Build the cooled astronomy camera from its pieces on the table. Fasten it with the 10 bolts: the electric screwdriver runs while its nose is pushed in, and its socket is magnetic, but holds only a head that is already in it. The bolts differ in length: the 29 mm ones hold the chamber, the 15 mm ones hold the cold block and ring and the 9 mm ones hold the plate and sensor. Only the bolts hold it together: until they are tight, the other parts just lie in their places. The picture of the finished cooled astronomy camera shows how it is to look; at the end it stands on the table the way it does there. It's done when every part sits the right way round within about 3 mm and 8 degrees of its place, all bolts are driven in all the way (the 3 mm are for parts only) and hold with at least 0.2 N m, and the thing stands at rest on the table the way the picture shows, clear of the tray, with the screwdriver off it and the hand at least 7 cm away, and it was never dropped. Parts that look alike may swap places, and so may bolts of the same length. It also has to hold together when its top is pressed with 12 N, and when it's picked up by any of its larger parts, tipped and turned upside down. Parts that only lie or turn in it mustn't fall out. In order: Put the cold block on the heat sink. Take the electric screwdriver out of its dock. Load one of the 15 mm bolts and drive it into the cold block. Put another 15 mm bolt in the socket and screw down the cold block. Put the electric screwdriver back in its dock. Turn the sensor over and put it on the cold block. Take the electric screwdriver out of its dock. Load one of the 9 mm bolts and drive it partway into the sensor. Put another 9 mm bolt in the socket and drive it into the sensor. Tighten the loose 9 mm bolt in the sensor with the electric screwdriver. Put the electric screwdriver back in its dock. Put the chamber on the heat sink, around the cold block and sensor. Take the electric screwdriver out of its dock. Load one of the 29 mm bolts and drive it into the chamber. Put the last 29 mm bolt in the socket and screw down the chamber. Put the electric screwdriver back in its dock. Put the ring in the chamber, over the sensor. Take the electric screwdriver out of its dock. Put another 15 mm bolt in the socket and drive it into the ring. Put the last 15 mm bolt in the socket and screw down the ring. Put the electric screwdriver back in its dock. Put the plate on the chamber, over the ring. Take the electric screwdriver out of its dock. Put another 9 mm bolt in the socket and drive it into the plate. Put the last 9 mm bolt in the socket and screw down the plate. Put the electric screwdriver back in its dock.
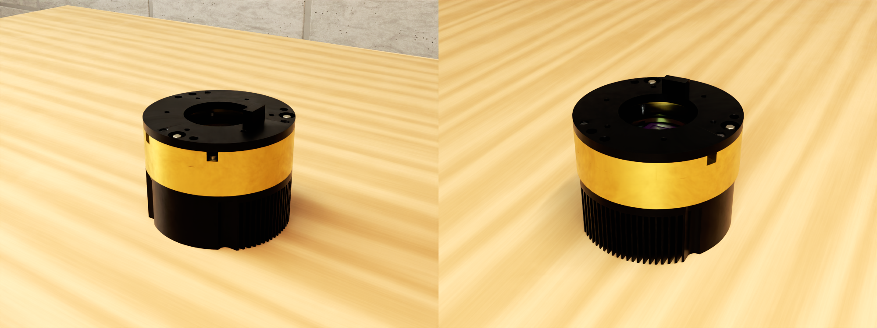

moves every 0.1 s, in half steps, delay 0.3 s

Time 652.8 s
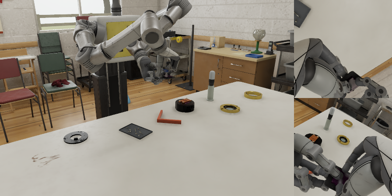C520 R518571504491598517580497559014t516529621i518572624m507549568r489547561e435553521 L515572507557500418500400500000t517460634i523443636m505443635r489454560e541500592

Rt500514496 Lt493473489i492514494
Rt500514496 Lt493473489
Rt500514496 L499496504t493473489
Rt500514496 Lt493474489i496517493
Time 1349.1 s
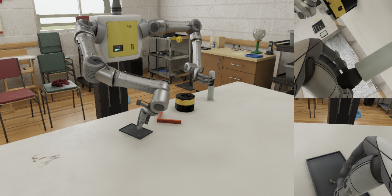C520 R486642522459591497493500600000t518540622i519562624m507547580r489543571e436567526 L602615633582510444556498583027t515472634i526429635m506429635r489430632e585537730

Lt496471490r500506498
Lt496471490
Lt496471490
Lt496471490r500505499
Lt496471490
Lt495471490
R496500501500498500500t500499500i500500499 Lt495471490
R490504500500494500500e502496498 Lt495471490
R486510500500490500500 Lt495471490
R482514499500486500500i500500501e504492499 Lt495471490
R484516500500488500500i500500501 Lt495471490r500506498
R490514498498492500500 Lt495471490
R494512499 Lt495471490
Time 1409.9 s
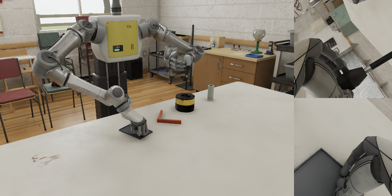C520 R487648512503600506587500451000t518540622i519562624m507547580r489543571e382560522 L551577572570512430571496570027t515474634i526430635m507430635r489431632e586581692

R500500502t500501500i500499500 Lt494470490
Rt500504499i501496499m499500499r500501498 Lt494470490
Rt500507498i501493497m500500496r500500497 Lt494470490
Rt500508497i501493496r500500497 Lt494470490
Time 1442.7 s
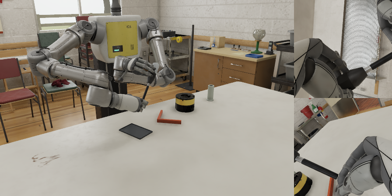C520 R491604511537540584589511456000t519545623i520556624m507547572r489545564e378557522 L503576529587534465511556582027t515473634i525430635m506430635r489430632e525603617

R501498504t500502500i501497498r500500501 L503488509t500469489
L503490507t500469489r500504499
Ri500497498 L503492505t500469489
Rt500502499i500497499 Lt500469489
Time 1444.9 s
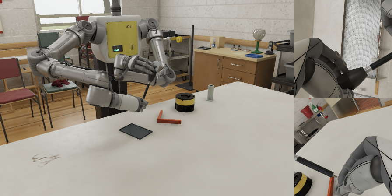C520 R491604511537540584589511456000t519546622i520556624m507547573r489545565e378557522 L504574531587534465511556582027t515473634i525430635m506430635r489430632e526603617

Lt499469489
Lt499469489
Lt499469489
Lt499469489
Lt499469489
Lt499469489
Rm500500501 L503498507498502498500t499469489
Rt500498500i500501499m499500502r500499502 L510498516497504493500t499469489
Rt499495500i499504500m499501504r500499505 L524502528494508487500t499469489
Rt499493500i499505500m499501504r500499506 L540504545491516478500t499469489e590500548
R501498504m500501504 L556510559491524468500t499469489r501505499
R503498507i500502500 L568516569492528462500t499469489
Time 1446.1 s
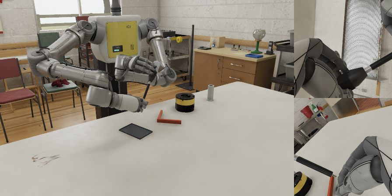C520 R491604511537540584589511456000t519545622i520557623m507547574r489544566e378557522 L505574532588531463515556581027t515473634i525430635m506430635r489430632e531604620

R508502511i500501500m500500502 L575520576496530459500t499469489e655458609
R519506519500496500500m500499501 L577516579500532458500t499469489
R535512534498492500500m500499501 L577512577506530462500t499469489e640414617
R553518549498488500500e552516492 L579514575513524466500t499469489
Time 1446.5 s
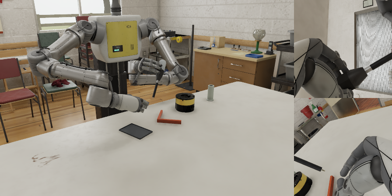C520 R492605511537540584589511456000t518539622i519561624m507548578r489543571e378557522 L515576542585511448538555574027t515473634i525430635m506430635r490430632e551603633

R566522557498486500500m500500501 L580514573519520471500t500469489
R571524562498486500500 L579512575522516475500t500469489
R575528564498486500500 L579510577524512477500t500469489e564388611
R577530563498484500500e587528499 L577506577527506482500t500469489
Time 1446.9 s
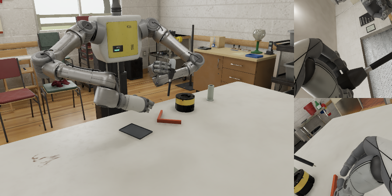C520 R500608519531541586592510462000t518539622i519562624m507547580r489543572e387561521 L532579559570491429569534564027t515473634i525430635m506430635r490430632e586581665

R577532563500484500500 L578504575528500488500t500469489
R577530563498484500500 L577506577529494494500t500469489
R577530565498484502500e595526515 L570510572527490498500t500469489e505412584
R577528566498486500500 L557512561522488501500t500469489r499506498
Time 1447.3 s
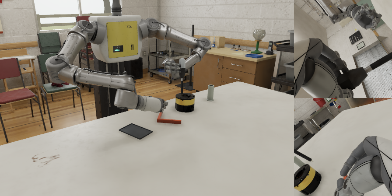C520 R516615532521541589596510473000t518539622i519562624m507547580r489543572e405567521 L548582574563495423577512562027t515473634i525430635m506430635r490430632e596557688

R571528564498486500500 L544518545518490503500t500469489
R562526558498488500500e587516528 L526522528512492502500t500469489
R549522548498490500500 L512520516506496501500t500469489
R533516533498492500500 L501516506502498500500t500469489
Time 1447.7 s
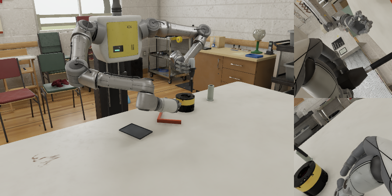C520 R533622546510541590598510484000t518539622i519562624m507547580r489543572e424573525 L563585589568508427573499568027t515473634i525430635m506430635r489430632e596542704

R519508521 L498510502t500469489
R507500509 Lt500469489
L496496501t500469489
Lt500469489
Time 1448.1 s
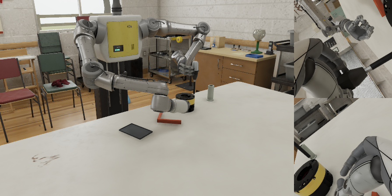C520 R542626555503542591599510492000t518539622i519562624m507547580r489543572e435575530 L566590592570512429571497570027t515473634i525430635m506430635r489430632e596542705

Lt500469489
Lt500469489
Lt500469489
Lt500469489
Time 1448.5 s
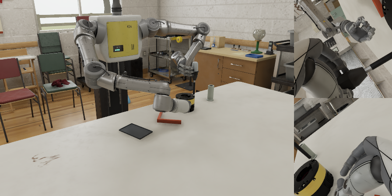C520 R543626555503542591599510492000t518539622i519562624m507547580r489543572e435575530 L566590592570512429571497570027t515473634i525430635m506430635r489430632e596542705

Lt500469489
Lt500469489
Lt500469489
Lt500469489
Lt500469489
Lt500469489
Lt500469489
Lt500469489
Lt500469489
Lt500469489
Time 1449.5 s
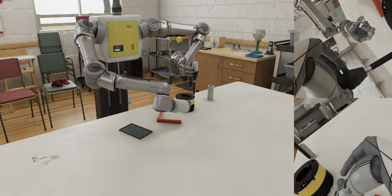C520 R543626555503542591599510492000t518539622i519562624m507547580r489543572e435575530 L566590592570512429571497570027t515473634i525430635m506430635r489430632e596542705

Lt500469489
Lt500469489
Lt500469489
Lt500469489
Lt500469489
Lt500469489
Lt500469489
Lt500469489
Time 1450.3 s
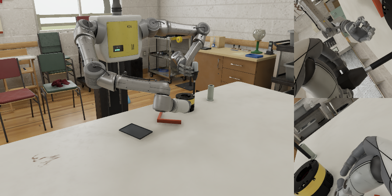C520 R543626555503542591599510492000t518539622i519562624m507547580r489543572e435575530 L566590592570512429571497570027t515473634i525430635m506430635r489430632e596542705

Lt500469489
Lt500469489
Lt500469489
Lt500469489
Lt500469489
Lt500469489
Lt500469489
Lt500469489
Lt500469489
Lt500469489r501506498
L496500501t500469489
L496502501t500469489
L496504501t500469489r500505498
L496504501t500469489
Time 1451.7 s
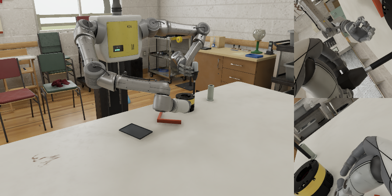C520 R543626555503542591599510492000t518539622i519562624m507547580r489543572e435575530 L566590592570512429571497570027t515473634i525430635m506430635r489430632e596542705

L496504501t500469489
L498504502t500469489
L498504502t500469489
Lt500469489r500505499
